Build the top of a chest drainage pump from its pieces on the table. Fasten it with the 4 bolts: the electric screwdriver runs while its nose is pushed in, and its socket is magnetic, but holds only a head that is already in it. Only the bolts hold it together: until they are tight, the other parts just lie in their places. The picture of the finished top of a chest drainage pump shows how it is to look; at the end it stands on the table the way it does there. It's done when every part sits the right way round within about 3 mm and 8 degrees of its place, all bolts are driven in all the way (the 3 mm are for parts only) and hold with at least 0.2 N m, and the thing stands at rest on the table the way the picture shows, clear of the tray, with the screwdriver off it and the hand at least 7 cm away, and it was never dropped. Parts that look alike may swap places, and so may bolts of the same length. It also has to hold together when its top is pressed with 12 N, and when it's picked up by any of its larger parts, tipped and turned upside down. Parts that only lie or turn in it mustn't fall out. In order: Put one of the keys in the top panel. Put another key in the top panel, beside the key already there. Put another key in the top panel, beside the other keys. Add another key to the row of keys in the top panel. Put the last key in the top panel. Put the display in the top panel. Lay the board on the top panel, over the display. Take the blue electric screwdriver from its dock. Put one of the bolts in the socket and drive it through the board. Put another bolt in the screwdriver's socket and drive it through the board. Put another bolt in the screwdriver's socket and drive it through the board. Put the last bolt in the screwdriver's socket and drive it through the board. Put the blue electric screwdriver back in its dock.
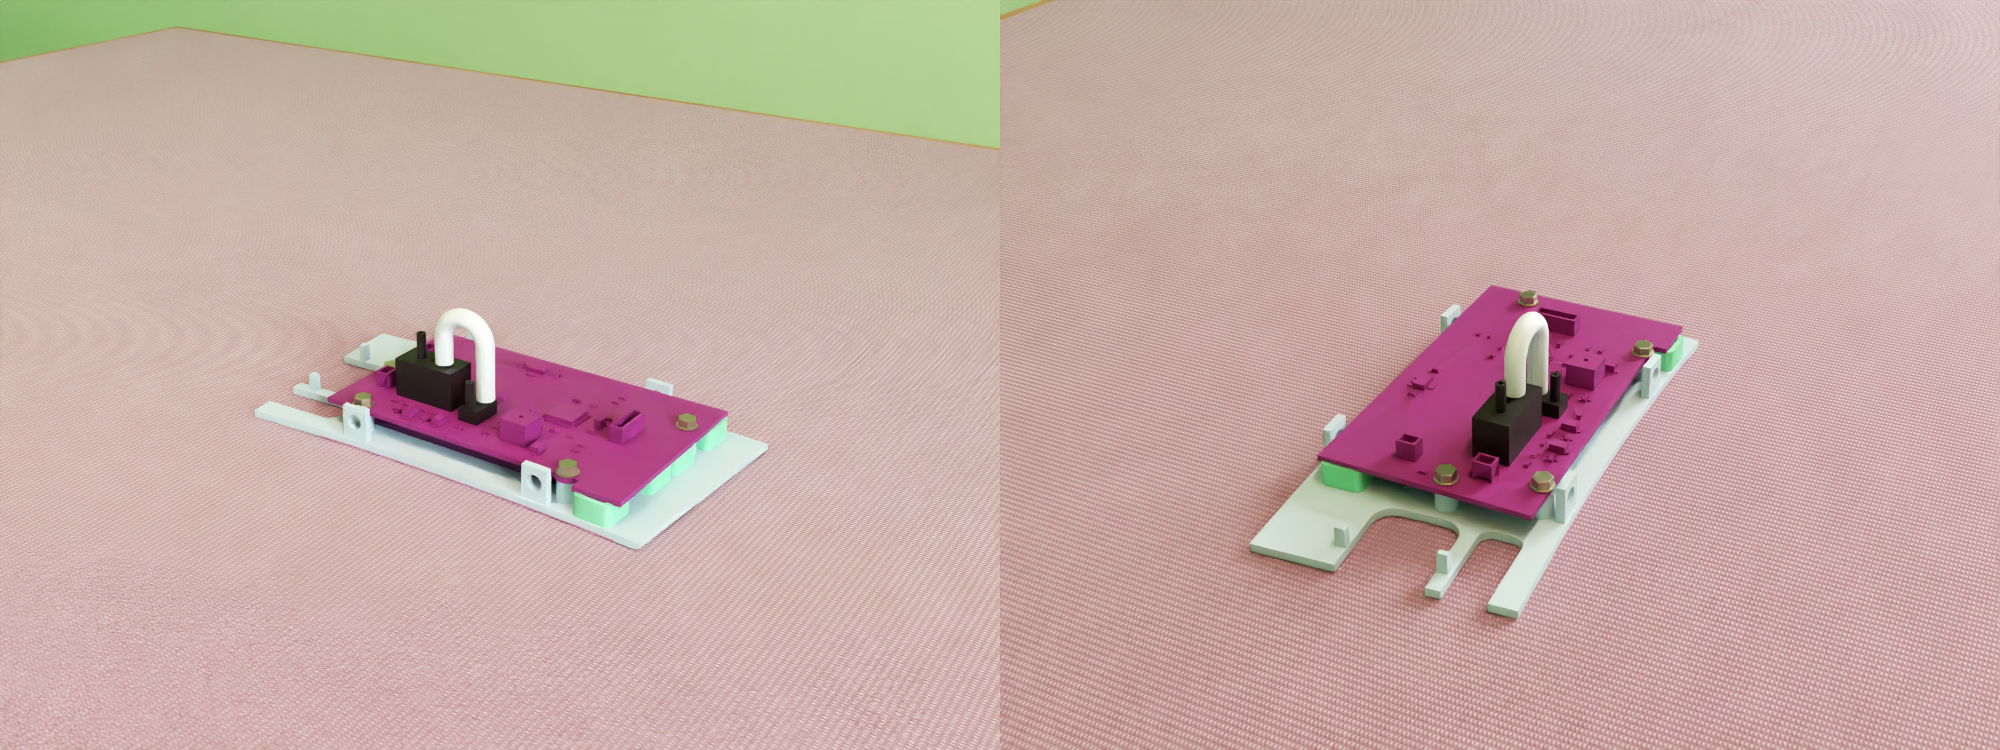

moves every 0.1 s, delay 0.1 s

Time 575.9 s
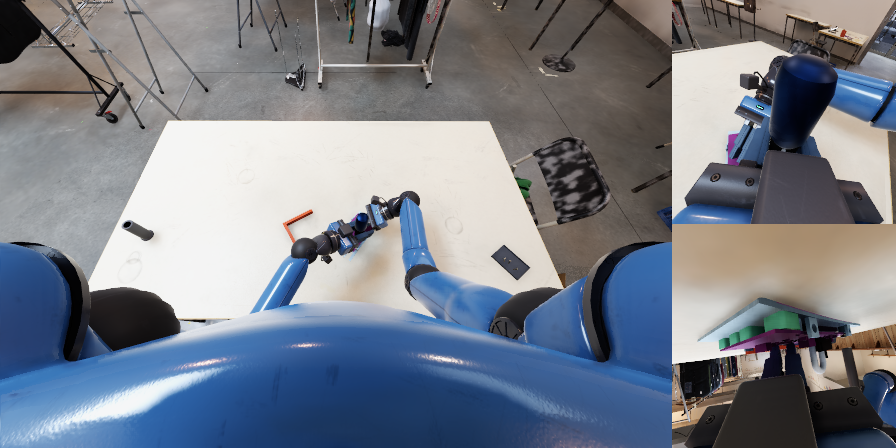C563 R517699347417553483521501402009e559646280 L527666330581533548551500414035e440651233 E500563

R502493498501499499500 L500492500
R506486499504498499500 L500490499
R514485496509496499500 L500490499
R522489493515493499500 L500491499
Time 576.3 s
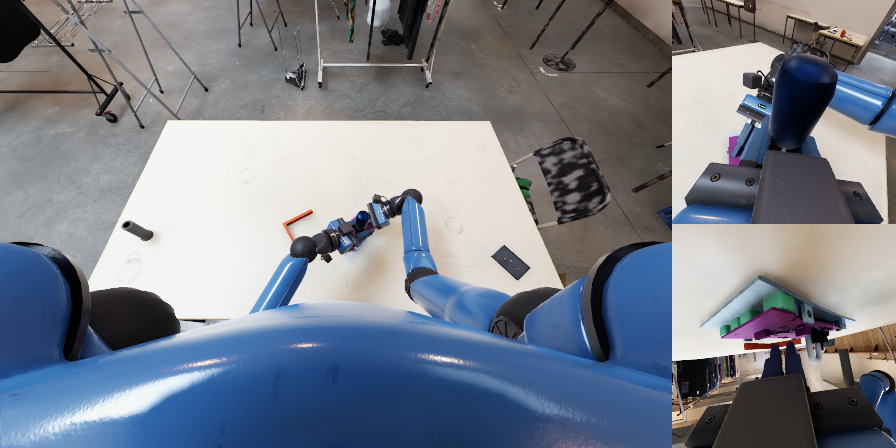C563 R520695345418555484524507403009e559647276 L527663330581533548551500414035e440651232 E500563

R531494491521490498500 L500494500
R537498489524488497500
R541499488525486496500
R543500489526485496500
